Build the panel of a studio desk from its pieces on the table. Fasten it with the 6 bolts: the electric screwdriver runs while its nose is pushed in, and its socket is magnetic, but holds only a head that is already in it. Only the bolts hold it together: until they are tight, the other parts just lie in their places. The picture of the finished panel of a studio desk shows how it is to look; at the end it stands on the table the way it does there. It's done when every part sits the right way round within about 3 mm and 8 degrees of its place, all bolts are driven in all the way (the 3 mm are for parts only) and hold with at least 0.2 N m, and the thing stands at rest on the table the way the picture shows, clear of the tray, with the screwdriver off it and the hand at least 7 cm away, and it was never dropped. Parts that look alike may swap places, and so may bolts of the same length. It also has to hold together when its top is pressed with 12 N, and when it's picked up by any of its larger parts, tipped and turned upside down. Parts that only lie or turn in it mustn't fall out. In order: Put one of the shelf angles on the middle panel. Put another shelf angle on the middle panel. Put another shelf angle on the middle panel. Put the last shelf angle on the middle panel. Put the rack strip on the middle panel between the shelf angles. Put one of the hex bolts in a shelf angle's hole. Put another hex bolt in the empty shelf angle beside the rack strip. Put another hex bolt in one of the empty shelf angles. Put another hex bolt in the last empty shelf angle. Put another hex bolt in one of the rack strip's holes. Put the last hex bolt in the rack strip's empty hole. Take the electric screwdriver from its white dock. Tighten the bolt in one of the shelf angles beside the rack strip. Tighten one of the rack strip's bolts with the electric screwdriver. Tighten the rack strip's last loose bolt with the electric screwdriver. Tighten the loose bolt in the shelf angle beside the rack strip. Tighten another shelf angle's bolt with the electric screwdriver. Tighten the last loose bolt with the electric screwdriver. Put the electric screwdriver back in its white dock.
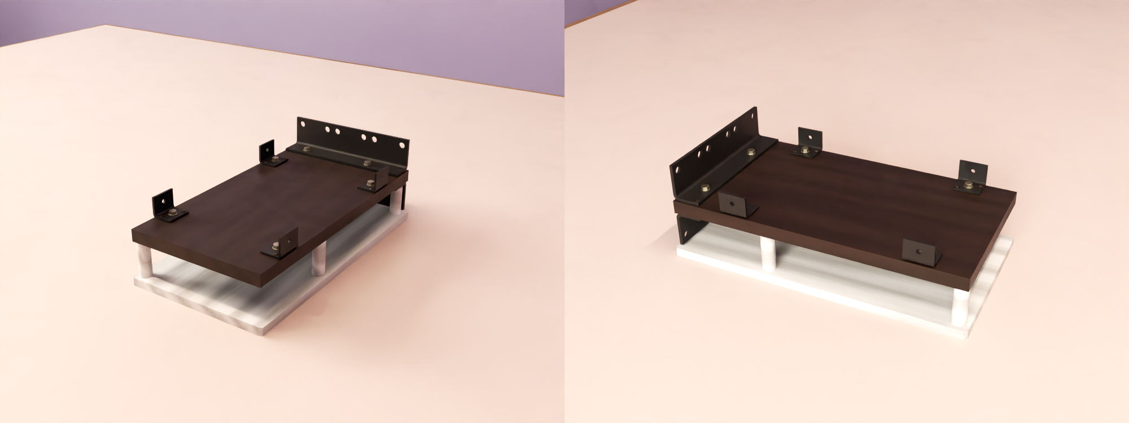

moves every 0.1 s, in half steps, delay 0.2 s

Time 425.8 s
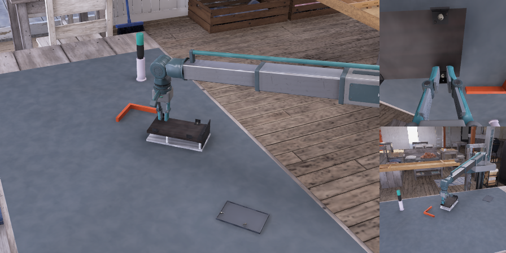C533 R478760675502600508404499529014e499700659

hold
hold
hold
hold
hold
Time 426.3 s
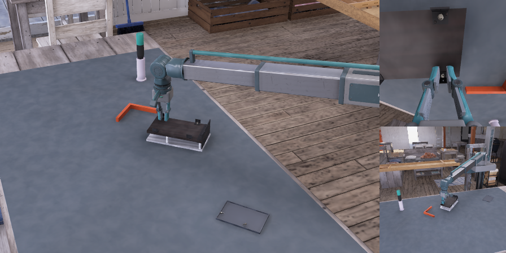C533 R478760675502600508404499529014e499700659

hold
hold
hold
hold
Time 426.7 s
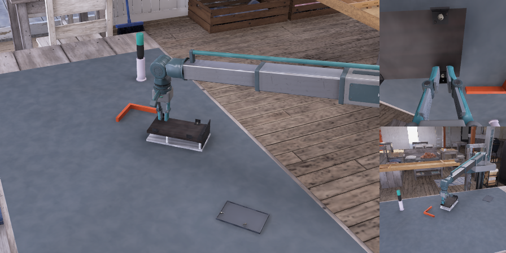C533 R478760675502600508404499529014e499700659

hold
hold
hold
hold
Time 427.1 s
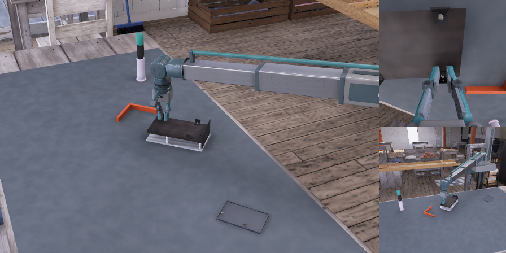C533 R478760675502600508404499529014e499700659

hold
hold
hold
hold
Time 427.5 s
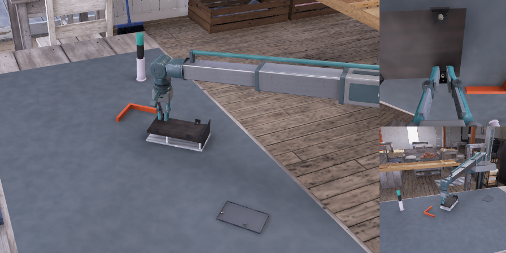C533 R478760675502600508404499529014e499700659

hold
hold
hold
hold
hold
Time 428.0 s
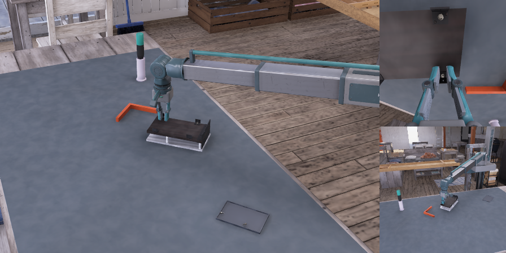C533 R478760675502600508404499529014e499700659

hold
hold
R500502500
R500498500
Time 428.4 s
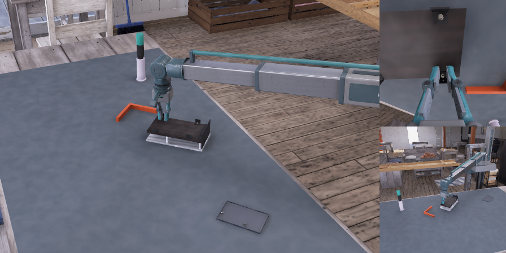C533 R478760675502600508404499529014e499700659

R500490498500500500504
R502480494
R506472486
R515470470
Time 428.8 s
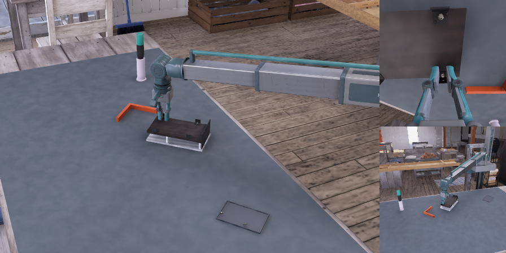C533 R478760675502600508404499529014e499700659

R525472447498502500500
R538478423
R548486407498504500500
R554492397498504502500
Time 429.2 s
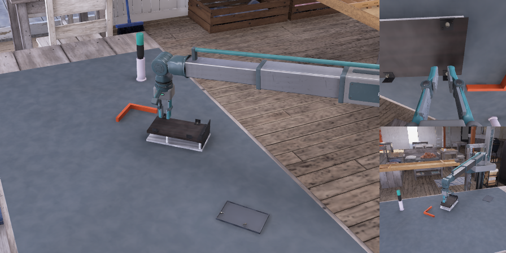C533 R480755670502600508404499529018e502696655

R554496393498504502500
R556496393
R558494391498504500500
R558490393498504500500
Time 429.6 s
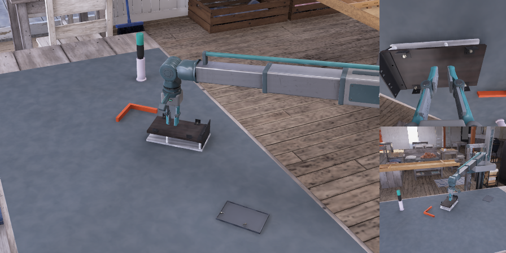C533 R489753653501600507405499531018e511694640

R558490393498504500500
R558490393498504500500
R560492393496504500504
R560496393
